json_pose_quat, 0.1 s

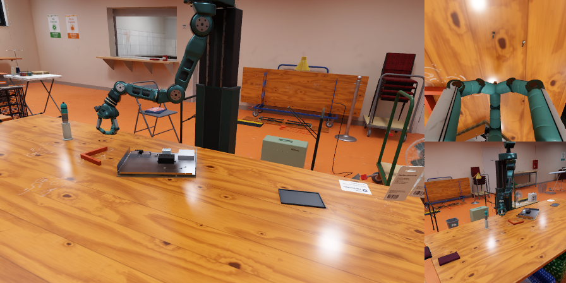R 366 -343 54, 0 0 -100, -85 53 0, 0, tips 0 -8 136, 8 4 136, -7 4 136. Base. Camera 1225 714 494, -83 -45 -34, -49 87 5
{"arm": {"position": [0.366, -0.343, 0.054], "rotation": [0.001, 0.483, -0.875, -0.002], "gripper": 0.000, "thumb": [0.000, -0.008, 0.136], "index": [0.008, 0.004, 0.136], "middle": [-0.007, 0.004, 0.136]}, "base": [0.000, 0.000, 0.000]}

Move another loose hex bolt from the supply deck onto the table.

{"arm": {"position": [0.359, -0.359, 0.032], "rotation": [0.000, 0.468, -0.884, -0.001], "thumb": [0.000, -0.004, 0.134], "index": [0.003, 0.002, 0.133], "middle": [-0.003, 0.002, 0.133]}}
